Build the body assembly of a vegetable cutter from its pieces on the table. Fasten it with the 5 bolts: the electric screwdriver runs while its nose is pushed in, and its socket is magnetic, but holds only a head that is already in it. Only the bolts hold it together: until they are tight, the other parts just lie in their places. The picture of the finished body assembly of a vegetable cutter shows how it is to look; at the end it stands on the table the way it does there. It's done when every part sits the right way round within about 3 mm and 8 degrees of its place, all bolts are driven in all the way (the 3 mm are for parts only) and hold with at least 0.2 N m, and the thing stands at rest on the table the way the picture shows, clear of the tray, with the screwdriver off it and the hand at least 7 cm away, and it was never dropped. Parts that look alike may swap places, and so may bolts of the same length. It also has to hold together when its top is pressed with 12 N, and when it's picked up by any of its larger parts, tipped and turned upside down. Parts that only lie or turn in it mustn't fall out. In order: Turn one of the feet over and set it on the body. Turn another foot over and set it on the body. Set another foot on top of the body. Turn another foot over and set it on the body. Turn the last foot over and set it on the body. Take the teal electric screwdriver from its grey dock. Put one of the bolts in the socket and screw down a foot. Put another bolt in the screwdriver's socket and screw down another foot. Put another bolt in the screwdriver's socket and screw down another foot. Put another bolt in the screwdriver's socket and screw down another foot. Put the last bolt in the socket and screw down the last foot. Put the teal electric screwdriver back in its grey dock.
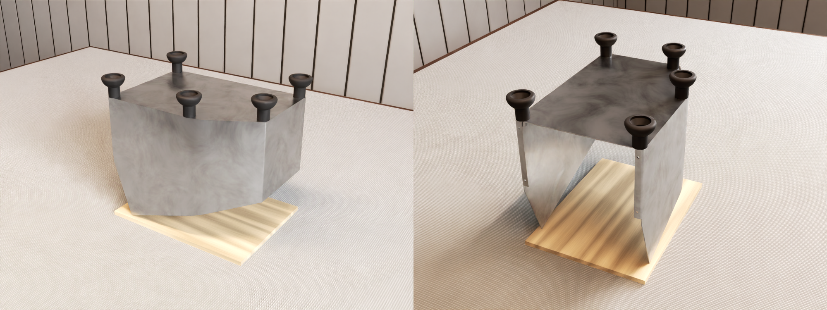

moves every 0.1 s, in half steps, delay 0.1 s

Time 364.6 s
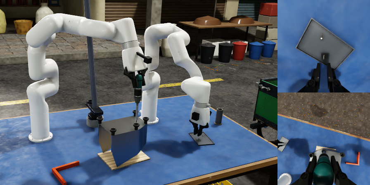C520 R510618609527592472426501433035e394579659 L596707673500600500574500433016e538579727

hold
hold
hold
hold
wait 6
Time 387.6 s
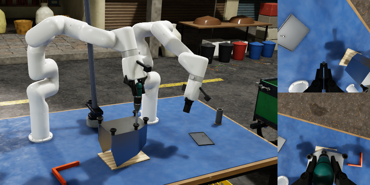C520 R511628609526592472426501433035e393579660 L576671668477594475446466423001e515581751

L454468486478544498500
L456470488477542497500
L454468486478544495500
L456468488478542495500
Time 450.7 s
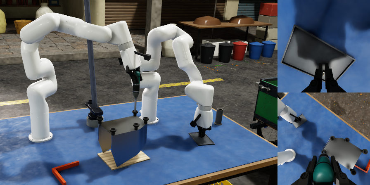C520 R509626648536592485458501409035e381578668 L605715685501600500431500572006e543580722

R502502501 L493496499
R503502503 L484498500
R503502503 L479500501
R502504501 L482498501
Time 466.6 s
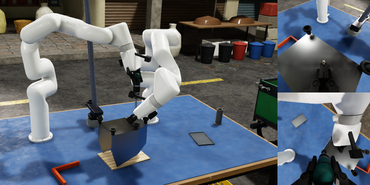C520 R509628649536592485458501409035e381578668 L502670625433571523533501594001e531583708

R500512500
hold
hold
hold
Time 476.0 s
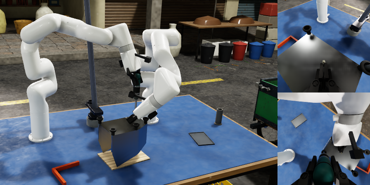C520 R509628649536592485458501409035e381578668 L502670625433571523533501594001e531583708

R500450500
R499432489500502500500 L496502502503498500500
R497416475500506500500 L496490505
R493410448500514500500 L497460503506494499500
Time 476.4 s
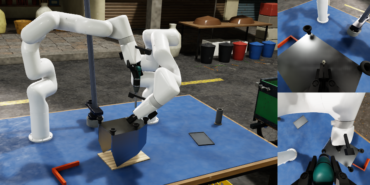C520 R509617648535592484458501409035e382578668 L502670625433571523532500595001e531583708

R488422429502520501500 L501426498510490498500
R487438420500520500500 L500416474511484499500
R490454433500516500500 L495432449513480506500e494508475
R494478462499510502500 L492464424511478512500
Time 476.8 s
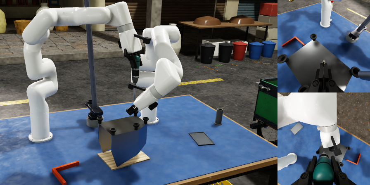C520 R507602634533592481447501415035e386578665 L502656623431570521524494597001e531582711

R498496483 L494498415508476519500
R500506497 L499520440503476525500
R500508500 L509524476499478530500
R499504502 L517516517494480533500
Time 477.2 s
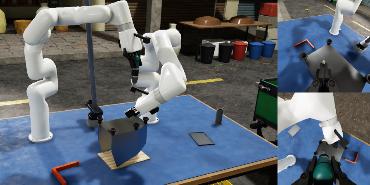C520 R506602631531593479444501417035e388578664 L501656609420559513509491599001e531586701

R499504502 L519514546492482535500
L524512563492482535500
L520510568492484535500
L522512569495486535500
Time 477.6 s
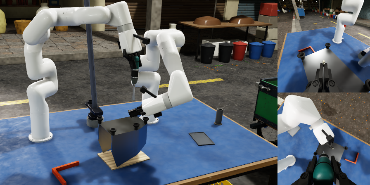C520 R506603631532593479444501417035e387578665 L505658620406535498497498600001e535583709

R500500500 L519508562494488533500
L515500548494492526500
L511496534498494519500
L503488515500498510500
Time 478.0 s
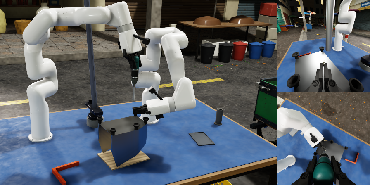C520 R506603631532593479444501417035e387578665 L508659630402518490490500599001e537582712

L502490507
L502490501
hold
hold
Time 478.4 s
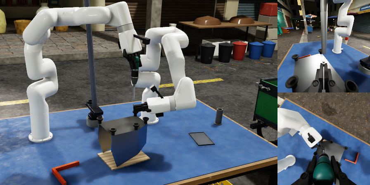C520 R506603631532593479444501417035e387578665 L509657632402515490489500599001e537581714

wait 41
L497492500
L497484500
L497478500
L498482499
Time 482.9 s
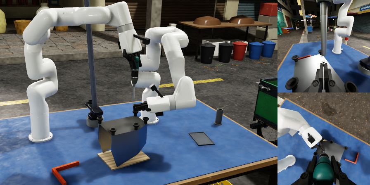C520 R506603631532593479444501417035e387578665 L508656632402515490490500599001e537581715

L500486500
L500490500
L500492500
L500496500
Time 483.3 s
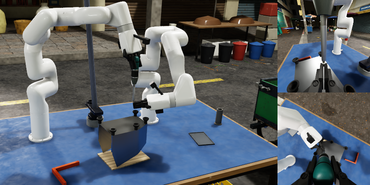C520 R506603631532593479444501417035e387578665 L508652632402515490490500599001e536580717

L500496500
L500496500
R500498500500506500500 L500496500500496500500
R500498500500514500500 L502496501500492500500
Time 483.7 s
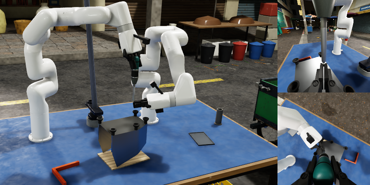C520 R506603631532593479444501417035e387578665 L508652632402515490490500599001e536580717

R500500500500522500500 L500498503499484502500
R498500499500528500500 L500498503499478502500
R498500499500534500500 L499500502499476502500
R498500499500536500500 L499498502500474500500
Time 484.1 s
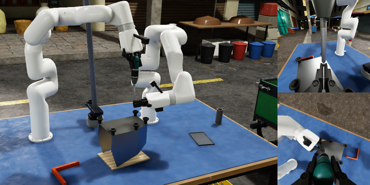C520 R506602630529593475433501426035e389578664 L508651632403515480480500598001e536579723

R500500500500536500500 L499498502500474500500
R499500502500536500500 L499500502500474500500
R499498502500536500500 L499500502500474500500
R500498503500536500500 L499500502500472500500
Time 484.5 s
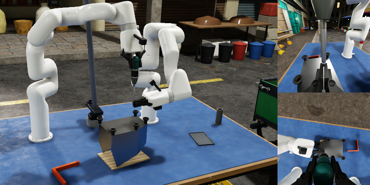C520 R506603630521593469416501446035e392579663 L508651632408515463463500593001e534578735

R499498502500536500500 L500498503500472500500
R497500503500536500500 L497502503500474500500
R499498502498538499500 L499500502500474500500
R499498502500536500500 L499498502500474500500
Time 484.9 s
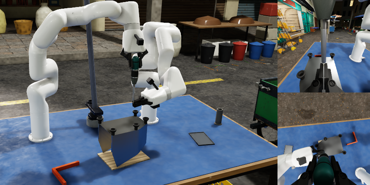C520 R505603630512593464405501469035e398580661 L508651633417515446446500584001e532579747

R500498503501534498500 L499500504500476500500
R499498502501532498500 L499500502500478500500
R500498503500526500500 L499500502500482500500
R499498502500520500500 L499498502500486500500e503510531
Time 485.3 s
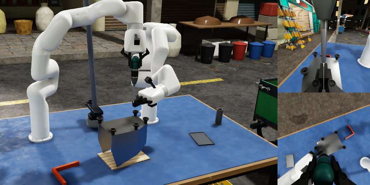C520 R505603630503593462400501494035e405582659 L507651633428515433432500573001e530582758

L499498502500492500500
R500498500501504498500
hold
hold
